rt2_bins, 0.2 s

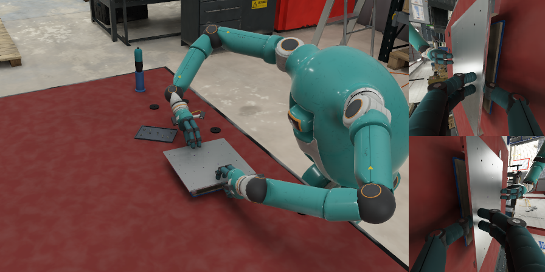R 484 -116 49, -11 88 -46, -5 45 89, 1, tips 0 -9 144, 12 8 145, -12 9 145. L 454 97 49, 12 -88 -46, -7 45 -89, 1, tips 0 9 143, 12 -8 145, -12 -8 145. Base. Camera 865 1193 913, -26 -82 -52, -96 29 2

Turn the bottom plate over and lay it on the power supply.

0 127 129 126 128 128 128 255 128 128 128 128 128 128 128 128 128 127 129 126 128 128 128 255 128 128 128 128 128 128 128 128 128 128 128 128
